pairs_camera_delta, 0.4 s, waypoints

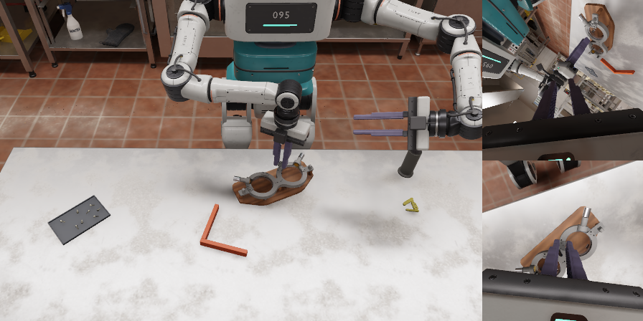R 120 5 1223, -1 67 75, 90 32 -28, 15. L 304 -93 1050, -92 -2 38, 0 100 4, 26. Base. Camera 984, 0 -67 -74

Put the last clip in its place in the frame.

R: position x=+0 y=+1 z=+1 grip=-3 | L: position x=+0 y=+1 z=+0 rotation rx=+0.0 ry=+0.0 rz=+0.1 | base forward=+0 left=+0 turn_left=+0.0
